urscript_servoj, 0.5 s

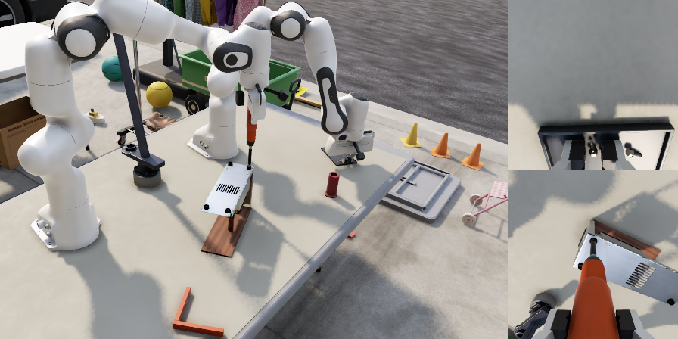R joints 20 2 35 112 -1 65 8, 385 105 359, 1 2 -100, 74 -67 0, 35. L joints -33 32 1 130 -1 19 -68, 505 638 16, 0 0 -100, -60 -80 0, 12. Camera 1164 -1007 1012, -48 70 -53, 80 59 6
servoj([0.3499, 0.0396, 0.6189, 1.9620, -0.0205, 1.1338, 0.1442]) # right
rq_move(145) # right
servoj([-0.5738, 0.5510, 0.0150, 2.2654, -0.0236, 0.3241, -1.1814]) # left
rq_move(216) # left

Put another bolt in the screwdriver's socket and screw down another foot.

servoj([0.3497, 0.0411, 0.6187, 1.9662, -0.0204, 1.1282, 0.1441]) # right
rq_move(255) # right
servoj([-0.5757, 0.5528, 0.0166, 2.2651, -0.0264, 0.3226, -1.1880]) # left
rq_move(254) # left
